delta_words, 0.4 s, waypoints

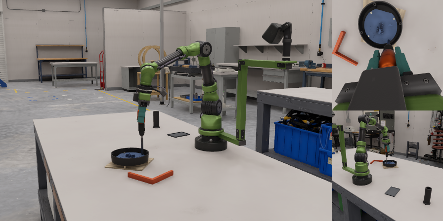R -116 313 1562, -16 99 0, -15 -2 99, 35. Camera 513, 0 17 98, 100 0 0

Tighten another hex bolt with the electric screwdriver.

R left 15 down 7 near 36 tipaway 13 tipright 5 close 35
